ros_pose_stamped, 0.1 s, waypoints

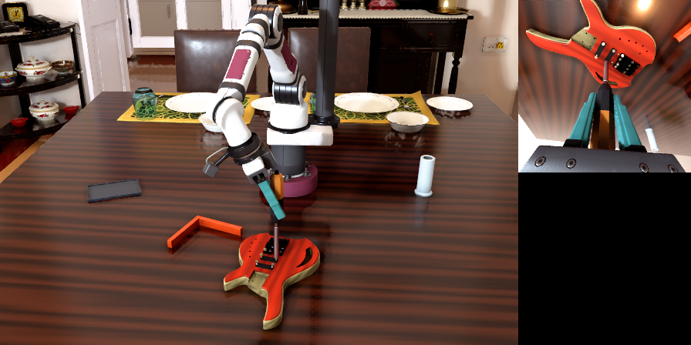R 432 -19 916, -8 42 -90, -98 -17 1, 27. Camera 1430 4 1467, -90 -6 -42, -6 100 -1
pose: {position: {x: 0.4323, y: -0.0189, z: 0.9164}, orientation: {x: -0.747, y: 0.628, z: 0.169, w: 0.138}}
gripper: {position: 0.0273}

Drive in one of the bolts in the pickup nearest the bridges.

pose: {position: {x: 0.4317, y: -0.0188, z: 0.9114}, orientation: {x: -0.748, y: 0.627, z: 0.167, w: 0.139}}
gripper: {position: 0.0172}
